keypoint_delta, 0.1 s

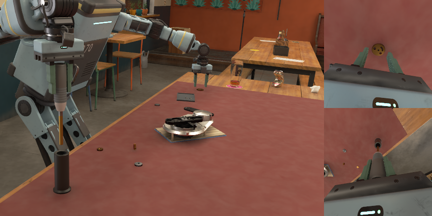R -243 244 934, 0 100 1, -75 1 -66, 31. L 258 499 2182, 0 100 0, 99 0 16, 54. Base. Camera 532, 2 29 96, 100 -6 0

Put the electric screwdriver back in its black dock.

R500500500477500480524500521 L500500500 B500500500
